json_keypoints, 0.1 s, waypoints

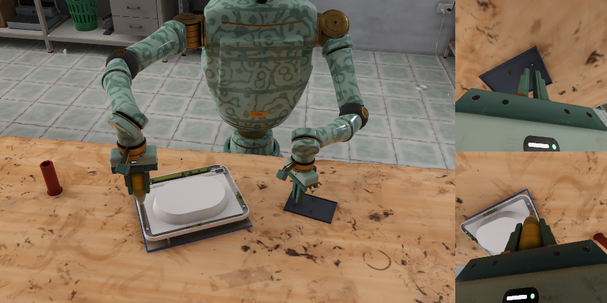R 622 -367 192, 0 0 -100, 8 -100 0, 33. L 508 87 34, 0 0 -100, -92 -40 0, 10. Base. Camera 1461 -178 937, -80 4 -60, 5 100 0
{"right": {"points": [621.2, -366.1, 311.6, 619.5, -340.2, 191.5, 624.0, -393.0, 191.7]}, "left": {"points": [507.9, 87.6, 154.3, 494.4, 81.3, 34.3, 521.7, 93.2, 34.3]}, "base": [0.0, 0.0, 0.000]}

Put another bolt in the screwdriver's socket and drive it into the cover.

{"right": {"points": [620.8, -367.7, 306.0, 620.6, -356.7, 186.1, 622.3, -376.7, 186.0]}, "left": {"points": [508.5, 87.7, 154.0, 495.1, 81.5, 34.0, 522.4, 93.5, 34.0]}, "base": [0.0, 0.0, -0.001]}
